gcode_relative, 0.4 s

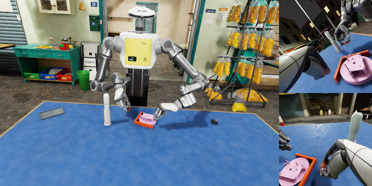R 489 -42 81, 17 57 -81, 94 -33 -3, 22, tips 14 24 134, 16 76 135, 7 48 69, -11 45 62. L 588 143 76, 13 -49 -86, -23 83 -50, 0, tips 18 -46 133, 19 -53 135, 7 -48 68, -11 -46 60. Base. Camera 1391 39 628, -90 -1 -43, -3 100 5

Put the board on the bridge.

T1 G91 G1 X2.9 Y84.3 Z8.7 A-0.1 B-0.3 C2.2 S6.6
T1 M100 (thumb) 0.0 -0.9 0.1
T2 G91 G1 X0.3 Y0.5 Z-0.2 A0.0 B0.0 C0.0 S0.5
